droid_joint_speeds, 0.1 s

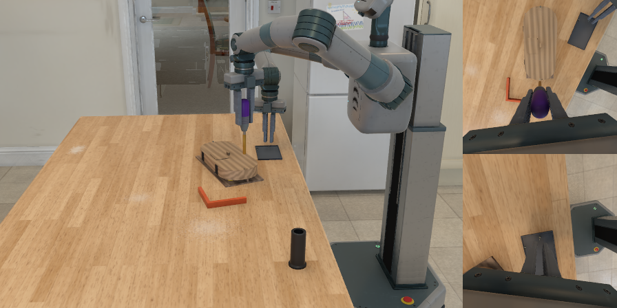R joints 98 41 -109 136 -97 74 -156, 424 -160 805, 1 3 -100, -95 32 0, 14. L joints 130 34 -122 111 -61 73 3, 543 174 994, 0 -1 -100, -87 -50 0, 34. Torso joints 595. Base. Camera 646 1947 1562, -3 -93 -36, -100 4 -1

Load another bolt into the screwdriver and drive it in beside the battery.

[-0.06, -0.05, -0.02, -0.03, -0.06, 0.01, 0.05, 0.92, 0.00, 0.00, 0.00, 0.00, 0.00, 0.00, 0.00, 0.81, 0.000, 0.000, 0.000, 0.00]
